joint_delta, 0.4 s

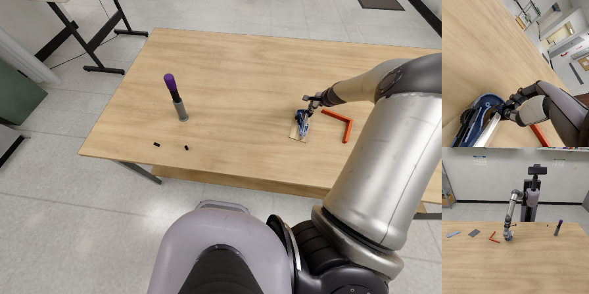R joints 125 16 -11 80 9 -9 -14, 604 -333 47, -4 -2 -100, 97 -25 -3, 5, tips 13 30 104, 21 46 105, 5 48 105, -9 36 47. Torso joints 674. Base. Head 8 64. Camera 112 7 566, 43 6 -90, 14 -99 0

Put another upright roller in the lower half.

R502500499501500499500509t500494500i500505500m500505500r500500500 B500500500
